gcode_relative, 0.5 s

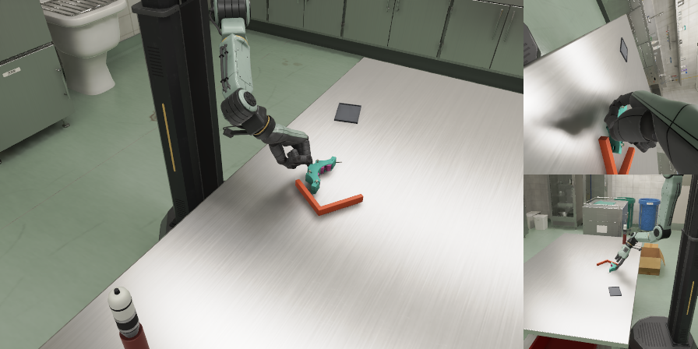R 389 -247 788, 46 -26 -85, 37 93 -8, 0, tips 42 93 113, 37 132 145, 7 48 78, -13 45 71. Base. Camera 694 -1130 1542, -33 71 -63, 91 41 -1

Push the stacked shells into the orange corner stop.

G91 G1 X28.4 Y-17.1 Z0.2
M100 (index) 0.5 0.9 -0.2
